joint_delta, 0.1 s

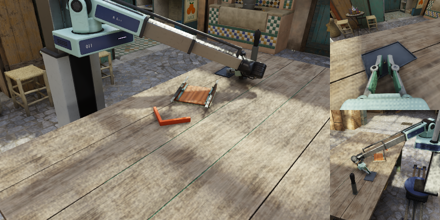R joints -36 70 231 231 58 -111 59, 549 593 25, -87 35 -34, 37 93 0, 12. Torso joints 680. Base. Camera 1292 -750 610, -60 63 -50, 73 68 0

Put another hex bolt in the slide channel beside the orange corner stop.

R500497501501498500497500 B500500500
